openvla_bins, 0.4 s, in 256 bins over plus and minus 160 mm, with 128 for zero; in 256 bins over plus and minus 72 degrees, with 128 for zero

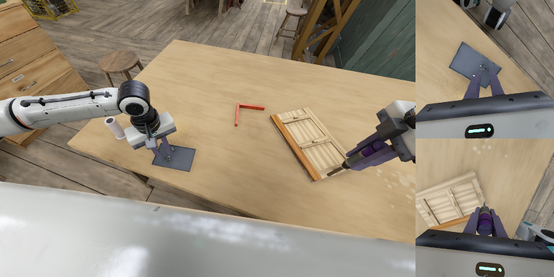R 420 62 423, 3 55 83, -22 82 -54, 29. L -161 53 545, 0 54 84, -86 43 -28, 24. Base. Camera 526, 0 -55 -84

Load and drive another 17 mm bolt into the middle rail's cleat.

129 124 123 128 127 129 0 128 128 128 128 128 128 48 128 128 128
